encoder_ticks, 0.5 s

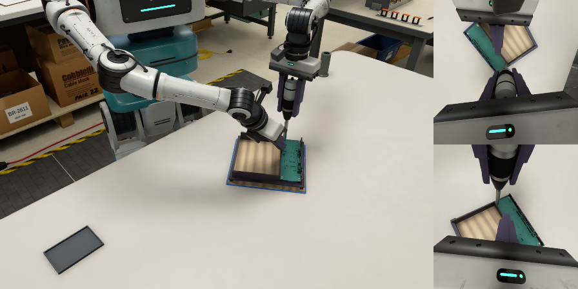R joints 74 -8 -98 51 -67 50 -60, 468 227 55, -12 61 -78, 96 26 6, 0. L joints 74 59 -73 112 84 -95 -12, 424 273 141, 0 -2 -100, -89 -45 1, 37. Torso joints 350. Base. Camera 1157 -319 718, -71 35 -61, 45 89 -1
2894,1954,938,2627,1284,2612,1363,0,2887,2718,1216,3317,3001,965,1908,37,350,0,0,2048

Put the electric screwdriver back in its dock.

2886,1946,935,2612,1282,2612,1356,0,2896,2718,1226,3306,3022,952,1897,20,350,0,0,2048
